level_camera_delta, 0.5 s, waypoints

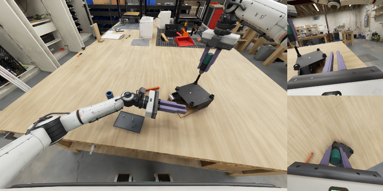R 327 287 463, 1 100 1, 67 0 -74, 30. L 180 369 247, 98 8 -18, -18 0 -98, 14. Base. Head 0 48. Camera 487, 0 74 67, 100 0 0

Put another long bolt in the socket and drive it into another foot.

R500506500500500501470 L500500501500500500500 B500500500
